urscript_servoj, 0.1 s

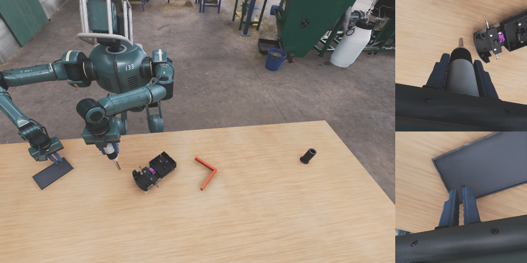R joints 110 62 -123 109 -86 72 9, 428 -311 48, 0 0 -100, 56 -83 0, 8. L joints 105 1 -85 52 -82 103 -129, 546 1 246, 0 0 -100, 1 100 0, 37. Torso joints 287. Base. Camera 1007 230 863, -64 15 -75, 16 99 6
servoj([1.9172, 1.0769, -2.1512, 1.8947, -1.5023, 1.2601, 0.1654]) # right
rq_move(235) # right
servoj([1.8266, 0.0259, -1.4783, 0.9022, -1.4309, 1.8029, -2.2523]) # left
rq_move(170) # left
set_torso([0.287])
set_base([0.000, 0.000, 0.0000])

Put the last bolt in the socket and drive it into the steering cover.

servoj([1.9087, 1.0795, -2.1406, 1.8984, -1.5069, 1.2672, 0.5363]) # right
rq_move(234) # right
servoj([1.8288, 0.0256, -1.4772, 0.9015, -1.4302, 1.8050, -2.2522]) # left
rq_move(255) # left
